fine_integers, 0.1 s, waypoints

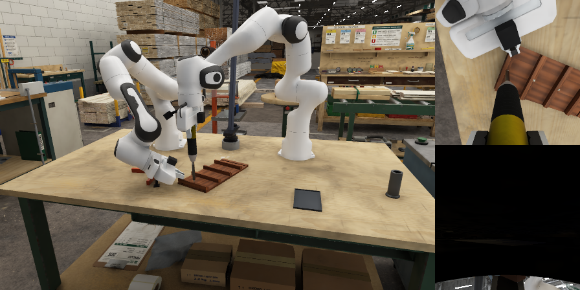R 504 -100 40, -35 79 -50, -92 -40 -1, 0. L 519 -40 230, 0 0 -100, -100 0 0, 35. Camera 1548 340 538, -92 -25 -31, -25 97 -2
50389,-10016,3955,-19499,12686,11220,0,51881,-4036,23027,-22226,22200,77,3520

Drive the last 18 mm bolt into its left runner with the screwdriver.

50296,-10052,3468,-19594,12697,11228,2,51889,-4052,23160,-22241,22291,-135,2840
